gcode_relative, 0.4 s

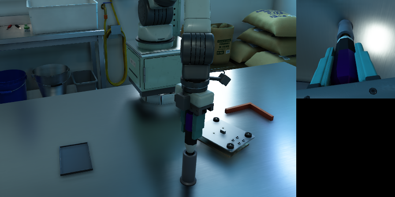R 559 -143 932, 0 0 -100, 97 24 0, 32. Camera 1160 -483 1364, -84 30 -44, 34 94 -1

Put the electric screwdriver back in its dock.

G91 G1 X0.1 Y-0.1 Z-12.6 A0.0 B0.0 C0.0 S60.3
